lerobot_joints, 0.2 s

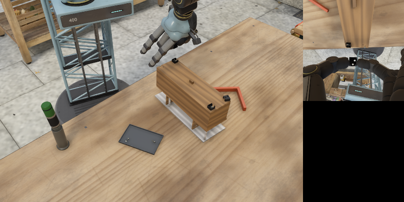R joints -26 30 -8 100 16 70 92, 586 244 1037, -36 8 -93, 11 -99 -13, 16, tips 0 -21 158, 30 116 164, 0 18 159, -30 116 164. Torso joints 504. Base. Camera 1377 -184 1638, -65 28 -71, 39 92 0
{"j1.pos": -25.7, "j2.pos": 29.7, "j3.pos": -8.3, "j4.pos": 100.5, "j5.pos": 16.1, "j6.pos": 70.0, "j7.pos": 92.0, "grip.pos": 11, "thumb_x.pos": 0.0, "thumb_y.pos": -21.4, "thumb_z.pos": 157.7, "index_x.pos": 30.3, "index_y.pos": 115.7, "index_z.pos": 164.2, "middle_x.pos": 0.0, "middle_y.pos": 17.9, "middle_z.pos": 159.5, "ring_x.pos": -30.3, "ring_y.pos": 116.1, "ring_z.pos": 163.8, "t1.pos": 503.9, "forward.pos": 0.0, "left.pos": 0.0, "turn_left.pos": 0.0}

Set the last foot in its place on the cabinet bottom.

{"j1.pos": -25.8, "j2.pos": 28.8, "j3.pos": -6.9, "j4.pos": 100.0, "j5.pos": 12.8, "j6.pos": 70.6, "j7.pos": 85.5, "grip.pos": 9, "thumb_x.pos": 0.0, "thumb_y.pos": -21.4, "thumb_z.pos": 157.8, "index_x.pos": 30.3, "index_y.pos": 116.1, "index_z.pos": 163.9, "middle_x.pos": 0.0, "middle_y.pos": 16.3, "middle_z.pos": 158.7, "ring_x.pos": -30.3, "ring_y.pos": 116.2, "ring_z.pos": 163.6, "t1.pos": 503.9, "forward.pos": 0.0, "left.pos": 0.1, "turn_left.pos": 0.0}
